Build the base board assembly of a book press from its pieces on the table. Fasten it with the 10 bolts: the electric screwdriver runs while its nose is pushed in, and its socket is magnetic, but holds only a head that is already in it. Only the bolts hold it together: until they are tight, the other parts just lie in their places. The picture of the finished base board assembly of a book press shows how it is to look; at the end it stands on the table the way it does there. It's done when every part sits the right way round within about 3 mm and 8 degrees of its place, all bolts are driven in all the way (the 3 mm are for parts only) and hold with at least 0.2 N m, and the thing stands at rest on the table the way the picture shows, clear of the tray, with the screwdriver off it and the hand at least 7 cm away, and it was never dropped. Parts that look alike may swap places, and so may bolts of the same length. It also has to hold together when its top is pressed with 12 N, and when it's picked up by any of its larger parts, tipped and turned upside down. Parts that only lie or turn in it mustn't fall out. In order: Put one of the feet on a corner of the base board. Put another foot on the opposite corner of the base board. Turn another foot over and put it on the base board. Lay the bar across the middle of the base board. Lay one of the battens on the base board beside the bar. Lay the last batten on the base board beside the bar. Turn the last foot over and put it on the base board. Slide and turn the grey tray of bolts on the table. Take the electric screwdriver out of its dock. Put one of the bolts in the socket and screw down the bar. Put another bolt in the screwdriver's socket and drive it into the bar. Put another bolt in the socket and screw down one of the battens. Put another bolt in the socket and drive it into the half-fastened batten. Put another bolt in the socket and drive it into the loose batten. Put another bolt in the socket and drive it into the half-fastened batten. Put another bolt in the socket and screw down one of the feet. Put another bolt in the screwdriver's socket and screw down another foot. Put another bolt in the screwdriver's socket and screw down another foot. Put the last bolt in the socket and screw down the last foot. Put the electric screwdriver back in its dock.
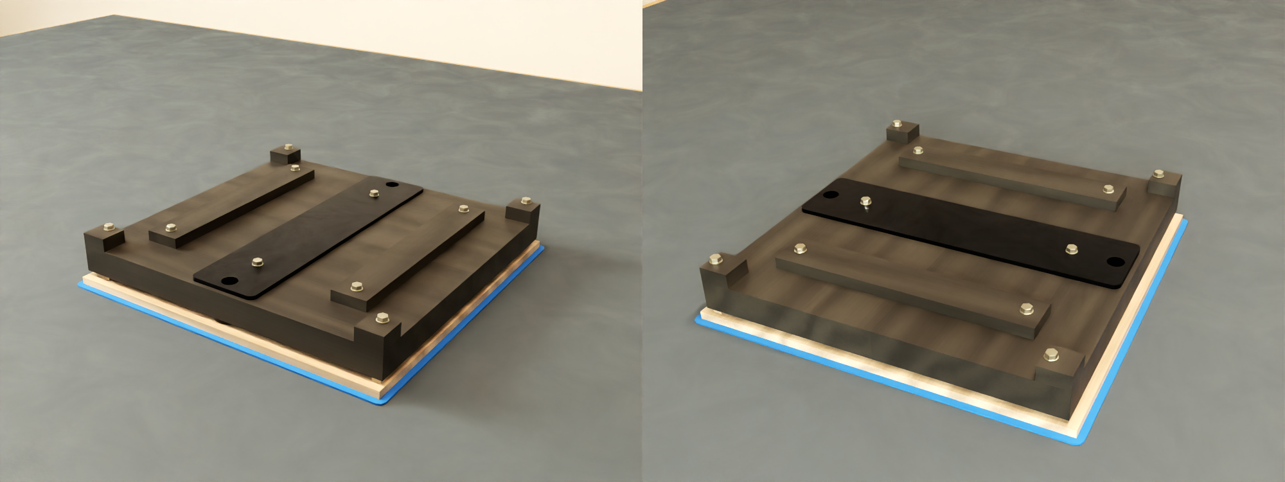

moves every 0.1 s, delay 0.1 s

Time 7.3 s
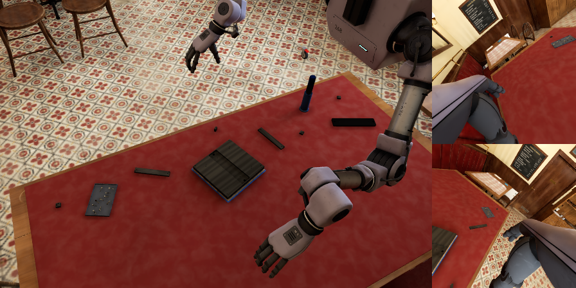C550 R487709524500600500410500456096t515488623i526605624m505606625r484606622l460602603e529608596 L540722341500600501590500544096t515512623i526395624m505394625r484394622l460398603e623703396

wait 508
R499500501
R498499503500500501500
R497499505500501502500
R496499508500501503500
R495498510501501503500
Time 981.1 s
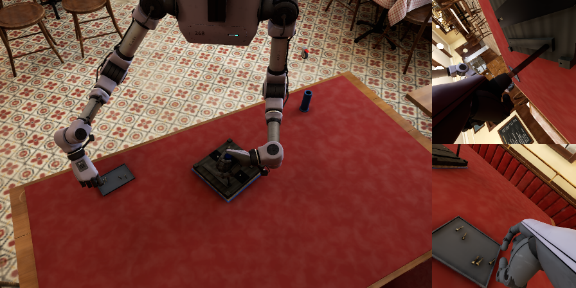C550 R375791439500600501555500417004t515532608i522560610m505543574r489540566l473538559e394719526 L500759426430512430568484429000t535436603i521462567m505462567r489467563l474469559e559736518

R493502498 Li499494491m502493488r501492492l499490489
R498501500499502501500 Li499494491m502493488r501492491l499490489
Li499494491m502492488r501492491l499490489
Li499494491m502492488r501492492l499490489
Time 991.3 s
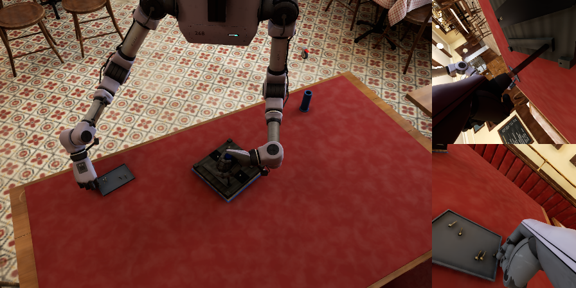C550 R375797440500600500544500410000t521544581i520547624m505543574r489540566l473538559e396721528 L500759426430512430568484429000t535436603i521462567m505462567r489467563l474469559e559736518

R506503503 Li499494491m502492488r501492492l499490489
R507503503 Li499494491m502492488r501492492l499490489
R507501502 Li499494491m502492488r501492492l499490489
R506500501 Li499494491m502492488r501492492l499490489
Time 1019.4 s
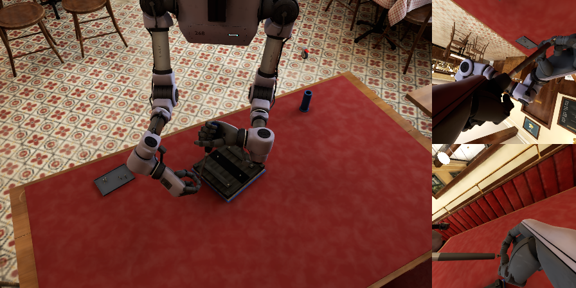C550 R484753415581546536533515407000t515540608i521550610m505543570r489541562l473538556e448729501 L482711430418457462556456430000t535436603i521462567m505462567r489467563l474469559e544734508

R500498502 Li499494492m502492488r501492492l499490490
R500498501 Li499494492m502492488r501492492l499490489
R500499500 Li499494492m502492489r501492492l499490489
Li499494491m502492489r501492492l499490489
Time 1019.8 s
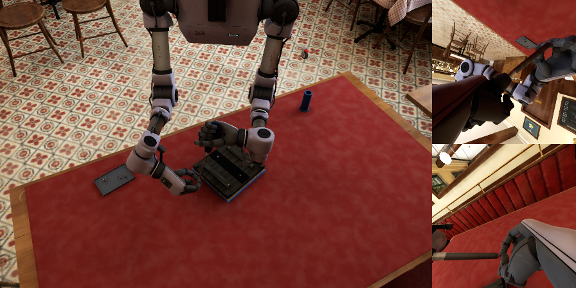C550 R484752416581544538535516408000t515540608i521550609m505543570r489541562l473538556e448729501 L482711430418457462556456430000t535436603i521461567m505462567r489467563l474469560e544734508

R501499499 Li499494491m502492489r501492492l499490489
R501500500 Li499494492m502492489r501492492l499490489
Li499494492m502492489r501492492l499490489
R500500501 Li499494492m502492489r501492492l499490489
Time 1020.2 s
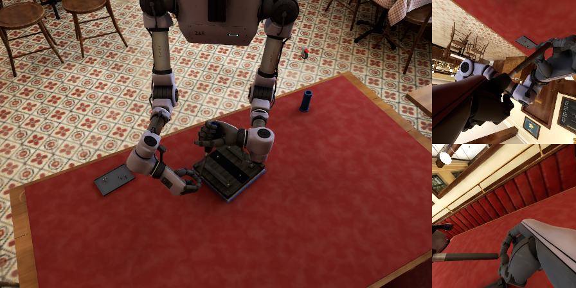C550 R484752416581544538535516408000t515540608i521550609m505543570r489541562l473538556e448729501 L482711430418457462556456430000t535436603i521461567m505462567r489467563l474469560e544734508

Li499494491m502492489r501492492l499490489
R499500501 Li499494491m502492489r501492492l499490489
R499499500 Li499494491m502492489r501492492l499490489
Li499494492m502492489r501492492l499490489
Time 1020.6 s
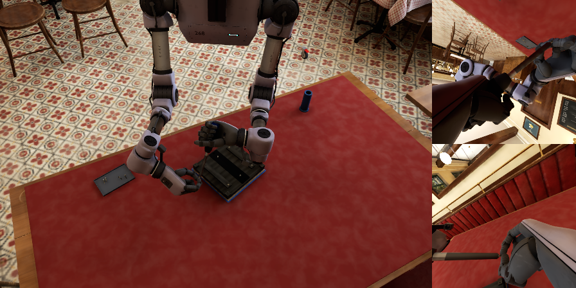C550 R484752416581544538535516408000t515540608i521550609m505543570r489541562l473538556e448729501 L482711430418458462556456430000t535436603i521461567m505462567r489467563l474469560e544734508

R501499500 Li499494492m502492489r501492492l499490489
Li499494491m502492489r501492492l499490489
L500499500i499494491m502492489r501492492l499490489
Li499494491m502492489r501492492l499490489
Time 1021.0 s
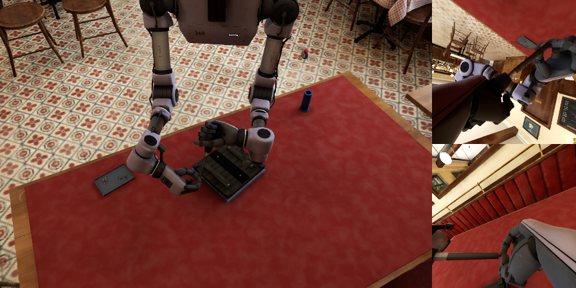C550 R484752417581544538535516408000t515540608i521550609m505543570r489541562l473538556e448729501 L482711430418457462556456430000t535436603i521461567m505462567r489467563l474469560e544734508

Li499494492m502492489r501492492l499490489
Li499494492m502492489r501492492l499490489
Li499494492m502492489r501492492l499490489
Li499494491m502492489r501492492l499490489
Li499494491m502492489r501492492l499490489
Li499494492m502492489r501492492l499490489
Li499494492m502492489r501492492l499490489
Li499494492m502492489r501492492l499490489
Li499494491m502492489r501492492l499490489
Li499494491m502492489r501492491l499490489
Li499494492m502492489r501492491l499490488
Li499494492m502492489r501492492l499490488
Li499494492m502492489r501492492l499490489
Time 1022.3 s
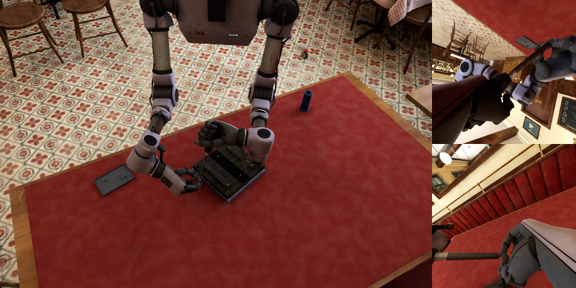C550 R484752417581544538535516408000t515540608i521550609m505543570r489541562l473538556e448729501 L482711430418457462556456430000t535436603i521461567m505462567r489467563l474469559e544734508

Li499494492m502492489r501492492l499490489
Li499494492m502492489r501492492l499490489
Li499494492m502492489r501492492l499490489
Li499494492m502492489r501492492l499490489
Li499494492m502492489r501492492l499490489
Li499494492m502492489r501492492l499490489
Li499494492m502492489r501492492l499490489
Li499494492m502492489r501492492l499490489
Li499494492m502492489r501492492l499490489
Li499494492m502492489r501492492l499490489
Li499494492m502492489r501492492l499490489
Li499494492m502492489r501492492l499490489
Li499494492m502492489r501492492l499490489
Li499494492m502492489r501492492l499490489
Li499494492m502492489r501491492l499490489
Li499494492m502492489r501491492l499490489
Li499494492m502492489r501492492l499490489
Li499494492m502492489r501492492l499490489
Li499494492m502492489r501492492l499490489
Li499494492m502492489r501492492l499490489
Li499494492m502492489r501492492l499490489
Li499494492m502492489r501492492l499490489
Li499494492m502492489r501492492l499490489
Li499494492m502492489r501492492l499490489
Li499494492m502492489r501492492l499490489
Li499494492m502492489r501492492l499490489
Li499494492m502492489r501492492l499490489
Li499494492m502492489r501492492l499490489
Li499494492m502492489r501492492l499490489
Li499494492m502492489r501492492l499490489
Li499494492m502492489r501492492l499490489
Li499494492m502492489r501492492l499490489
Li499494492m502492489r501492492l499490489
Li499494492m502492489r501492492l499490489
Li499494492m502492489r501492492l499490489
Li499494492m502492489r501492492l499490490
Li499494492m502492489r501492492l499490490
Li499494492m502492489r501492492l499490489
Li499494491m502492489r501492492l499490489
Li499494491m502492489r501492492l499490489
Li499494492m502492489r501492492l499490489
Li499494492m502492489r501492492l499490489
Li499494492m502492489r501492492l499490489
Rt501502499i500498498 Li499494492m502492489r501492492l499490489
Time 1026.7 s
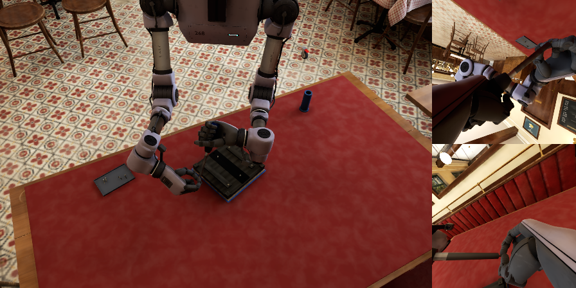C550 R484752417581544538535516408000t515540608i521550609m505543570r489541562l473538556e448729501 L482711430418457462556456430000t535436603i521461567m505462567r489467563l474469560e544734508

Rt500501500i500499500 Li499494492m502492489r501492492l499490489
Rt500499500i500501500 Li499494492m502492489r501492492l499490489
Li499494492m502492489r501492492l499490489
Rt500498500i500501500 Li499494491m502492489r501492492l499490489
Ri500502500 Li499494491m502492489r501492492l499490489
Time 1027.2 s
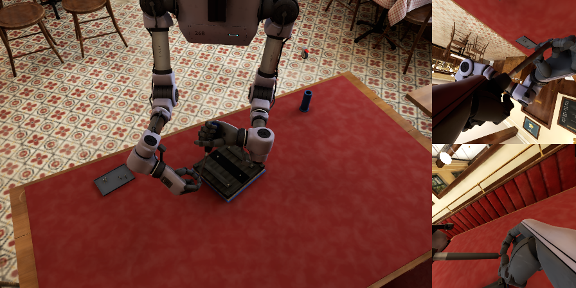C550 R484752417581544538535516408000t515539608i521551609m505543570r489541562l473538556e448729501 L482711430418458462556456430000t535436603i521461567m505462567r489467563l474469560e544734508

Rt500496500i500504500 Li499494492m502492489r501492492l499490489
Rt500493500i501509500m500500502r500500501l500500501 Li499494492m502492489r501492492l499490489
Rm500500503r500499503l500499502 Li499494492m502492489r501492492l499490489
Rt501497500m500500503l500499502 Li499494491m502492489r501492492l499490489
Rl500500502 Li499494491m502492489r501492492l499490489
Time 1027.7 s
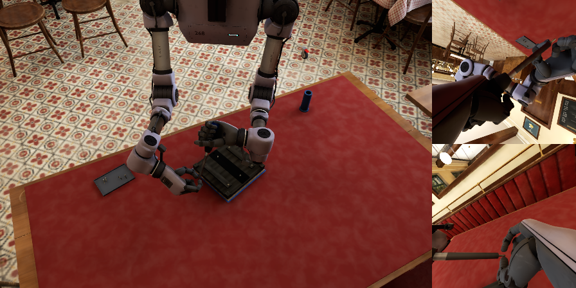C550 R484752417581544538535516408004t515533608i522559609m505543572r489541564l473538557e448729501 L482711430418457462556456430000t535436603i521461567m505462567r489467563l474469560e544734508

Rm500500501r500500501 Li499494492m502492489r501492492l499490489
R499499499t500500501l500500501 L501500500i499494492m502492489r501492492l499490489
R493498496 L503501501i499494492m502492489r501492492l499490489
R487498494499499500500 L505503502i499494491m502492489r501492492l499490489
R482500496497497501500 L506505502501499499500i499494491m502492489r501492492l499490489
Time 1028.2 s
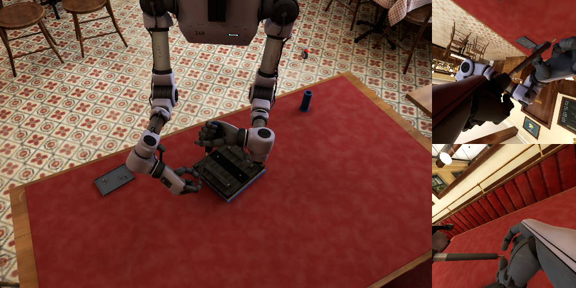C550 R483751416581544538535516408005t516532609i522561610m505543574r489540566l473538559e447729500 L483711431418457462556456430000t535436603i521461567m505462567r489467563l474469560e545734509

R478504502494493503500 L506507500503499498500i499494492m502492489r501492492l499490489
R471510509490488505500 L507510497506498497500i499494492m502492490r501492492l499490488
R465514513486484507500 L507513494508496497500i499494492m502492490r501492492l499490488
R459517517483480508500 L509518492510495496500i499494491m502492489r501492492l499490489
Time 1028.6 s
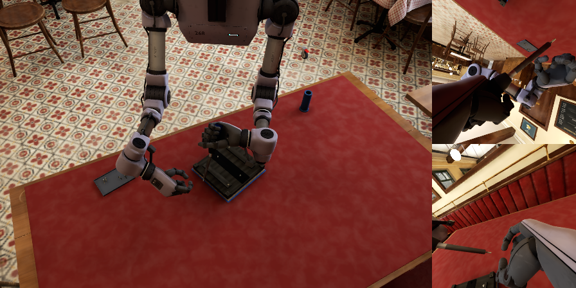C550 R475753416577549541541511410005t516532609i522561610m505543574r489540566l473538560e439727498 L485714431418460459556457429000t535436603i521461567m505462567r489467563l474469559e548734510

R456518520481479509500 L510522490513494495500i499494491m502492489r501492492l499490489
R457518520481479509500 L512524488515493494500i499494492m502492489r501492492l499490489
R456519521481478509500 L513526488516493493500i499494492m502492489r501492492l499490489
R455519522481478509500 L513528487516492493500i499494492m502492489r501492492l499490489
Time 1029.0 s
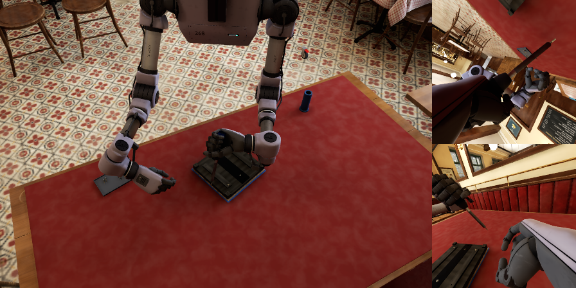C550 R457761424557569545565496424005t516532609i522561610m505543574r489540566l473538560e428725498 L489723426419473447559465427000t535436603i521461567m505462567r489467563l474469559e552735511

R455519522481478509500 L512527487516492493500i499494492m502492489r501492492l499490489
R456519523482478509500 L511525489515493494500i499494492m502492489r501492492l499490489
R457519522482478509500 L510522489513494494500i499494492m502492489r501492492l499490489
R456519522481478510500 L508519491510495495500i499494492m502492489r501492492l499490489
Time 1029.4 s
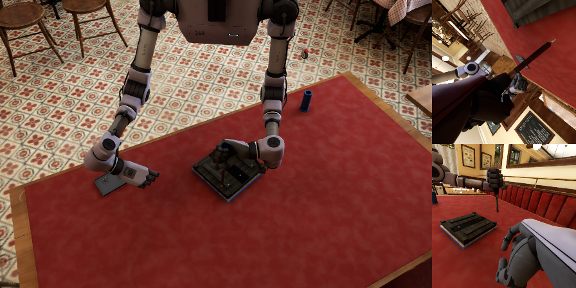C550 R434771435529589535589488456005t516532609i522561610m505543574r489540566l473538560e419725502 L495737420425497434565478427000t535436603i521461567m505462567r489467563l474469559e557735510

R455520523481478510500 L505516494508496497500i499494492m502492489r501492492l499490489
R455520524481479509500 L503515497505498498500i499494492m502492489r501492492l499490489
R459522522483480508500 L502515499i499494492m502492489r501492492l499490489
R468526516487484507500 L501514500501499499500i499494492m502492489r501492492l499490489
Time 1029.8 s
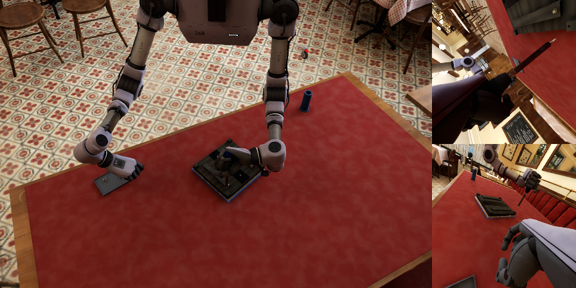C550 R414780444508599514599494490005t516532609i522561610m505543574r489540566l473538560e410725511 L498745417429508430568484428000t535436603i521461567m505462567r489467563l474469559e559735509

R480527510492490504500 L500513499i499494492m502492489r501492492l499490489
R490523504496495502500 L500511499i499494492m502492489r501492492l499490489
R497516501 L500506500i499494492m502492488r501492492l499490489
R501508499 L500503500i499494492m502492488r501492492l499490489
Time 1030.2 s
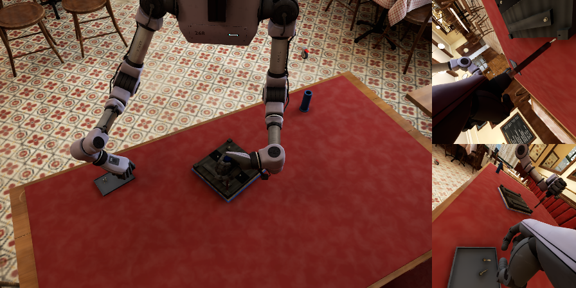C550 R403791449500600501600500507005t516532609i522561610m505543574r489540566l473538560e408725515 L498751417429509430568484429000t535436603i521461567m505462567r489467563l474469559e558735509

Li499494492m502492488r501492492l499490489
Li499494492m502492488r501492492l499490489
Li499494492m502492488r501492492l499490489
Li499494492m502492488r501492492l499490489
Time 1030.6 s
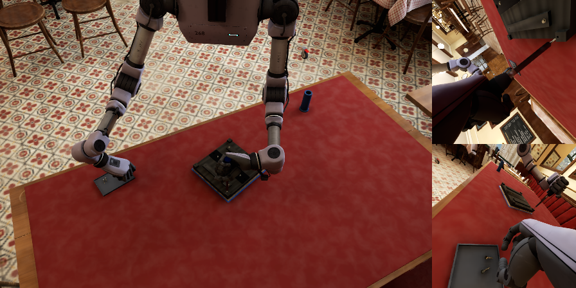C550 R403793448499600501600501507005t516532609i522561610m505543574r489540566l473538560e409725514 L498752417429509430568484429000t535436603i521461567m505462567r489467563l474469559e558735509

Li499494492m502492488r501492492l499490489
Li499494492m502492488r501492492l499490489
Li499494492m502492488r501492492l499490489
Li499494492m502492488r501492492l499490489
Li499494492m502492488r501492492l499490489
Li499494492m502492488r501492492l499490489
Li499494492m502492488r501492492l499490489
Li499494492m502492488r501492492l499490489
Li499494492m502492488r501492492l499490489
Li499494492m502492488r501492492l499490489
Li499494492m502492488r501492492l499490489
Li499494492m502492488r501492492l499490489
Li499494492m502492488r501492492l499490489
Li499494492m502492488r501492492l499490489
Li499494492m502492488r501492492l499490489
Li499494492m502492488r501492492l499490489
Li499494492m502492488r501492492l499490489
Li499494492m502492488r501492492l499490489
Li499494492m502492488r501492492l499490489
Li499494492m502492488r501492492l499490489
Li499494492m502492488r501492492l499490489
Li499494492m502492488r501492492l499490489
Li499494492m502492488r501492492l499490489
Li499494492m502492488r501492492l499490489
Li499494492m502492488r501492492l499490489
Li499494492m502492488r501492492l499490489
Li499494492m502492488r501492492l499490489
Li499494492m502492488r501492492l499490489
Li499494492m502492488r501492492l499490489
Li499494492m502492488r501492492l499490489
Li499494492m502492488r501492492l499490489
Li499494492m502492488r501492492l499490489
Li499494492m502492488r501492492l499490490
Li499494492m502492488r501492492l499490490
Li499494492m502492488r501492492l499490489
Li499494492m502492488r501492492l499490489
Li499494492m502492488r501492492l499490489
Li499494492m502492488r501492492l499490489
Li499494492m502492488r501492492l499490489
Li499494492m502492488r501492492l499490489
Li499494492m502492488r501492492l499490489
Li499494492m502492488r501492492l499490489
Li499494492m502492488r501492492l499490489
Li499494492m502492488r501492492l499490489
Li499494492m502492488r501492492l499490489
Li499494492m502492488r501492492l499490489
Li499494492m502492488r501492492l499490489
Li499494492m502492488r501492492l499490489
Li499494492m502492488r501492492l499490489
Li499494492m502492488r501492492l499490489
Li499494492m502492488r501492492l499490489
Li499494492m502492488r501492492l499490489
Li499494492m502492488r501492492l499490489
Li499494492m502492488r501492492l499490489
Li499494492m502492488r501492492l499490489
Li499494492m502492488r501492492l499490489
Li499494492m502492488r501492492l499490489
Li499494492m502492488r501492492l499490489
Li499494492m502492488r501492492l499490489
Li499494492m502492488r501492492l499490489
Li499494492m502492488r501492492l499490489
Li499494492m502492488r501492492l499490489
Li499494491m502492488r501492492l499490489
Li499494491m502492488r501492492l499490489
Li499494492m502492488r501492492l499490489
Li499494492m502492489r501492492l499490489
Li499494492m502492489r501492492l499490488
Li499494492m502492489r501492492l499490488
Li499494492m502492488r501492492l499490489
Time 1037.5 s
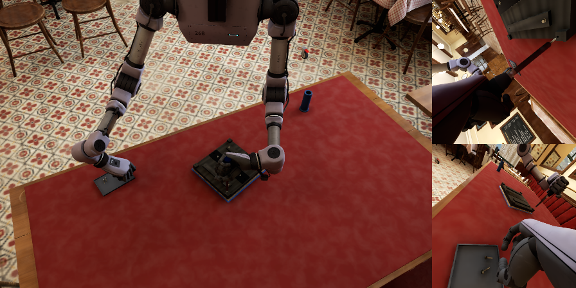C550 R403793448499600501600501507005t516532609i522561610m505543574r489540566l473538560e409725514 L498752417429509430568484429000t535436603i521461567m505462567r489467563l474469559e558735509

Li499494492m502492488r501492492l499490489
Li499494492m502492489r501492492l499490489
Li499494492m502492489r501492492l499490489
Li499494492m502492489r501492492l499490489
Li499494492m502492488r501492492l499490489
Li499494492m502492488r501492492l499490489
Li499494492m502492489r501492492l499490489
Li499494492m502492489r501492492l499490489
Li499494492m502492489r501492492l499490489
L501501500i499494492m502492488r501492492l499490489
L501502500i499494492m502492488r501492492l499490489
L501503500i499494492m502492488r501492492l499490489
Li499494492m502492489r501492492l499490489
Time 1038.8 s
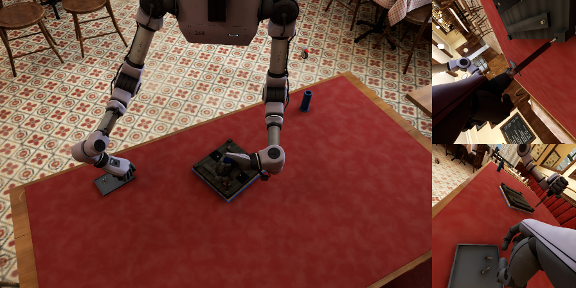C550 R403793448499600501600501507005t516532609i522561610m505543574r489540566l473538560e409725514 L499753417429509430568484429000t535436603i521461567m505462567r489467563l474469559e558735509

L500501499i499494492m502492489r501492492l499490489
L500502499i499494492m502492488r501492492l499490489
L500502500i499494492m502492488r501492492l499490489
L500501500i499494492m502492488r501492492l499490489
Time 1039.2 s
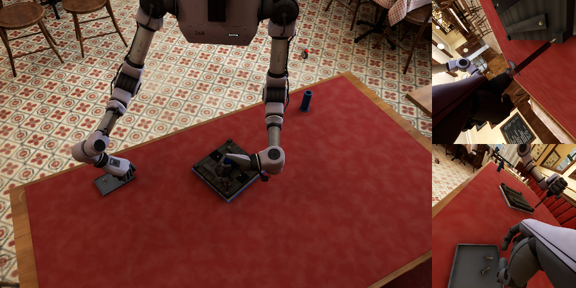C550 R403793448499600501600501507005t516532609i522561610m505543574r489540566l473538560e409725514 L499753417429509430568484429000t535436603i521461567m505462567r489467563l474469559e558735509

L500502500i499494492m502492489r501492492l499490489
L500504500i499494492m502492489r501492492l499490489
L500505501i499494492m502492489r501491492l499490489
L500505501i499494492m502492488r501491492l499490489
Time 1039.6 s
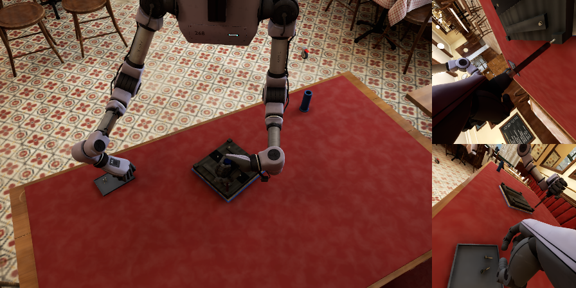C550 R403793448499600501600501507005t516532609i522561610m505543574r489540566l473538560e409725514 L499754416429510430568484429000t535436603i521461567m505462567r489467563l474469559e558735509

Li499494492m502492488r501492492l499490489
L500500501500500500500i499494492m502492489r501492492l499490489
L500499501500500500500i499494492m502492489r501492492l499490489
Li499494492m502492488r501492492l499490489
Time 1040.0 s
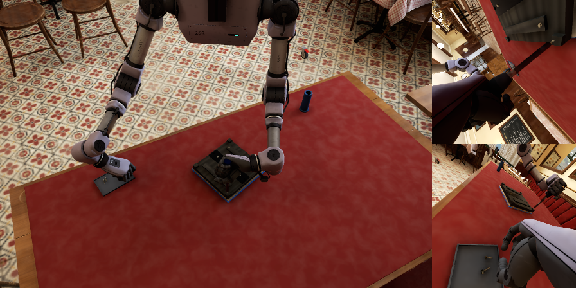C550 R403793448499600501600501507005t516532609i522561610m505543574r489540566l473538560e409725514 L499755417429510430568484429000t535436603i521461567m505462567r489467563l474469559e558735509

L500499499i499494492m502492488r501492492l499490489
Li499494492m502492489r501492492l499490489
Li499494492m502492489r501492492l499490490
Li499494492m502492489r501492492l499490490
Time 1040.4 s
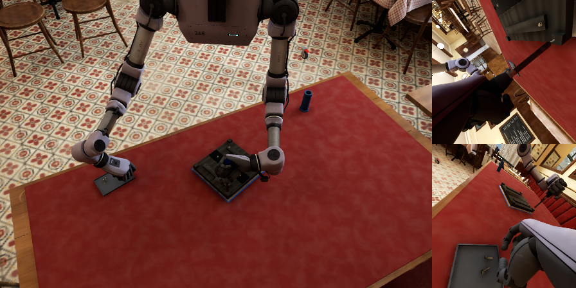C550 R403793448499600501600501507005t516532609i522561610m505543574r489540566l473538560e409725514 L499754417429510430568484429000t535436603i521461567m505462567r489467563l474469559e558735509

Li499494492m502492488r501492492l499490489
L500500500i499494492m502492488r501492492l499490489
L500502500i499494492m502492488r501492492l499490489
L500504500i499494492m502492489r501492492l499490489
L500505500i499494492m502492489r501492492l499490489
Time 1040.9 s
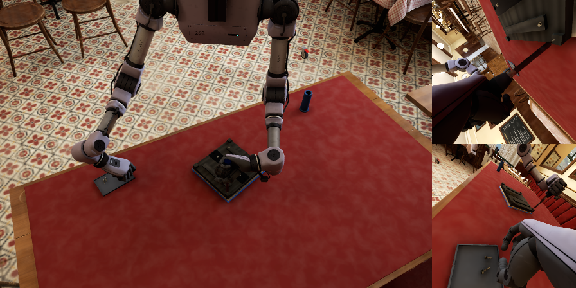C550 R403793448499600501600501507005t516532609i522561610m505543574r489540566l473538560e409725514 L499755417429510430568484429000t535436603i521461567m505462567r489467563l474469559e558735509

L500505500i499494492m502492488r501492492l499490489
L500506500i499494492m502492488r501492492l499490489
Li499494492m502492489r501492492l499490489
Li499494492m502492489r501492492l499490489
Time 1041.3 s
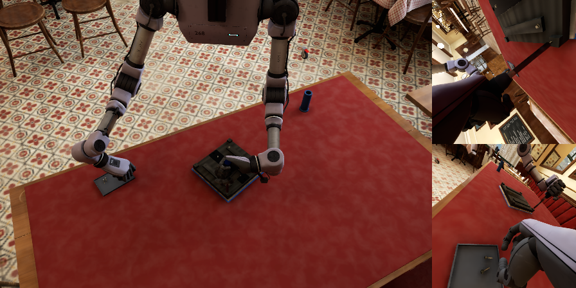C550 R403793448499600501600501507005t516532609i522561610m505543574r489540566l473538560e409725514 L499757416429510430568484429000t535436603i521461567m505462567r489467563l474469559e558735509

Li499494492m502492489r501492492l499490489
Li499494492m502492489r501492492l499490489
Li499494492m502492488r501492492l499490489
L500504502i499494492m502492488r501492492l499490489
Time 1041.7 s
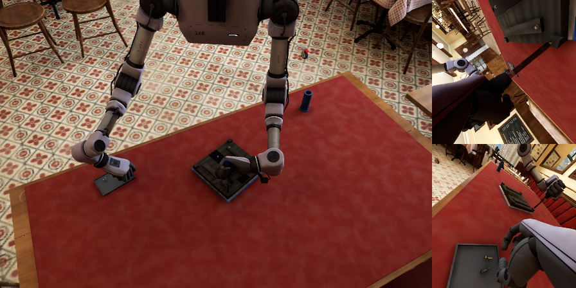C550 R403793448499600500600501507005t516532609i522561610m505543574r489540566l473538560e409725514 L499757416430511430568484429000t535436603i521461567m505462567r489467563l474469559e558735509

Li499494492m502492489r501492492l499490489
L500505502i499494492m502492489r501492492l499490489
Li499494492m502492489r501492492l499490489
L500504502i499494492m502492489r501492492l499490489
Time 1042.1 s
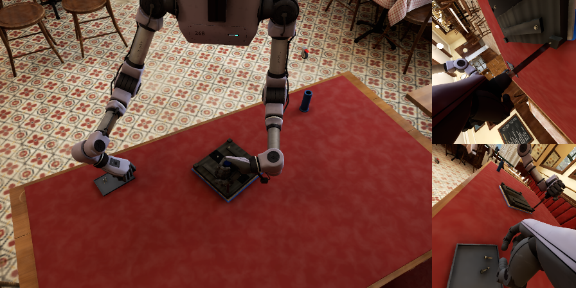C550 R403793448499600500600501507005t516532609i522561610m505543574r489540566l473538560e409725514 L499757416429511430568484429000t535436603i521461567m505462567r489467563l474469559e558735508

Li499494492m502492489r501492492l499490489
Li499494492m502492489r501492492l499490489
Li499494492m502492488r501492492l499490489
L500505502i499494492m502492489r501492492l499490489
